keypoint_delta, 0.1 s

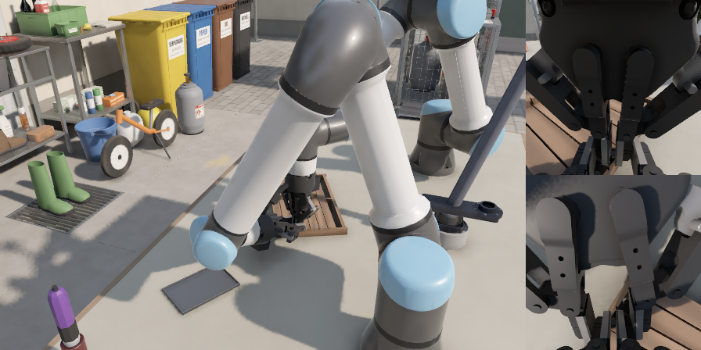R 80 642 957, -2 100 0, -57 -2 82, 5. L 65 646 945, 71 34 62, 65 0 -76, 32. Camera 1454, -1 47 88, 100 2 0

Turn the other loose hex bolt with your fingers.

R503521502500500504506500496 L500500501480500524521500476
